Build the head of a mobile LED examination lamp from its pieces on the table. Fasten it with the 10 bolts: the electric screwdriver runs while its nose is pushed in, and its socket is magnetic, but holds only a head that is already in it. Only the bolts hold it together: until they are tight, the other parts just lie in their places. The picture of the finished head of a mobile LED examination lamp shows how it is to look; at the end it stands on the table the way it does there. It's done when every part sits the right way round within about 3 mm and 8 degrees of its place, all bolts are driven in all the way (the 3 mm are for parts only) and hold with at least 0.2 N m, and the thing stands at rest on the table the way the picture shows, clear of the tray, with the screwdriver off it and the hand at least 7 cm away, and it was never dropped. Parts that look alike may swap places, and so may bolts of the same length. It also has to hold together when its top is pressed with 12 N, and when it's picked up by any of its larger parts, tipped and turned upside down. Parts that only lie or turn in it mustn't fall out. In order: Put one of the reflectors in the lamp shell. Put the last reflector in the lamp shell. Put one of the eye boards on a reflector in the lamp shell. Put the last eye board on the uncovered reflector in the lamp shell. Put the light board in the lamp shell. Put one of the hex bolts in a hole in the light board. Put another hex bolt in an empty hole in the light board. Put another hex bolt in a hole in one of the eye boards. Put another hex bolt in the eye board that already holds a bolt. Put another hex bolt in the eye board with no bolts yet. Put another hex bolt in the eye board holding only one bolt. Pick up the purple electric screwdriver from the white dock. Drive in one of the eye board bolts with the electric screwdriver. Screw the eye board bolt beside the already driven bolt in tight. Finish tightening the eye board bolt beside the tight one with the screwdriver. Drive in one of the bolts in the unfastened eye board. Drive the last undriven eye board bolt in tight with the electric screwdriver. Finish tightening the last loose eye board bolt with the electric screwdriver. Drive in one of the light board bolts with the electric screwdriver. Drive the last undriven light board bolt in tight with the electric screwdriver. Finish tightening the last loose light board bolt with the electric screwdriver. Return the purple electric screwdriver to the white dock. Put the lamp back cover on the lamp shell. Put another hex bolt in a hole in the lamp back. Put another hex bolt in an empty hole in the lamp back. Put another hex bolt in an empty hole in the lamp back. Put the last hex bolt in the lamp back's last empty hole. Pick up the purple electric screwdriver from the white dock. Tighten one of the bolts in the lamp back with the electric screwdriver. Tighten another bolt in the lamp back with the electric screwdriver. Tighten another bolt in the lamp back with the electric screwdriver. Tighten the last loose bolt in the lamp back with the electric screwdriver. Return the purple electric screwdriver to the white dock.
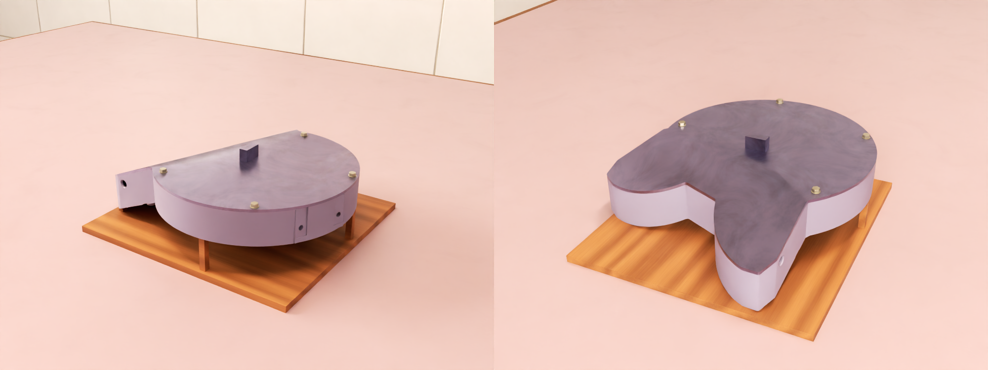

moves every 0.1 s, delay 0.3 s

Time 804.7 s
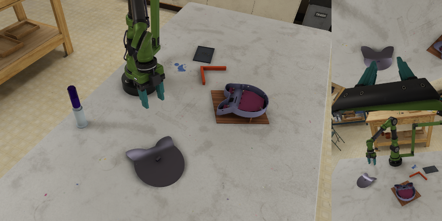C545 R494659422513598487579498562056e475572500

R458490501503518502500e493500499
R459491504503518501500
R459492506503518501500
R457492508503518501500
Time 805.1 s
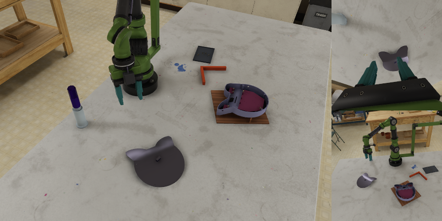C545 R473654420507599488594498534056e475572500

R458490510503518501500
R459490512503518501500
R460492514503518501500
R460493516503518501500
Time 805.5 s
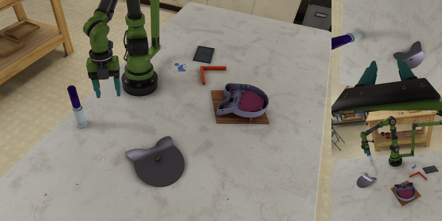C545 R454650423503600491600498508056e472572500

R460494517503518500500
R462500518503517500500
R464509518503516500500
R473518514502512500500
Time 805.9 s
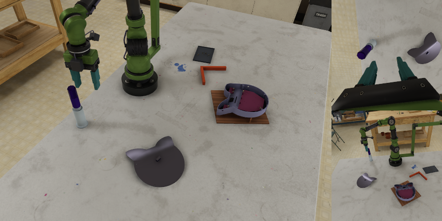C545 R436646429500600495598499480056e472572499

R486524507501507500500e503502483
R495524503501503501500
R499520501
R499513501
